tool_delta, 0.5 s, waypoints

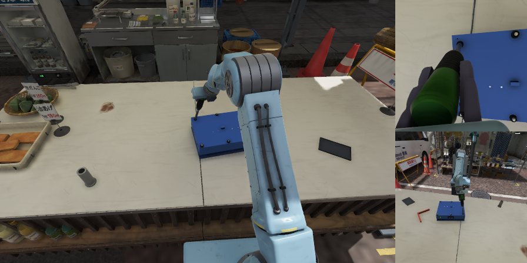R 32 529 729, -27 83 48, 94 11 33, 30. Base. Camera 778, 0 72 70, 100 0 0

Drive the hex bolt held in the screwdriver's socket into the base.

R502499500500500500470 B500500500
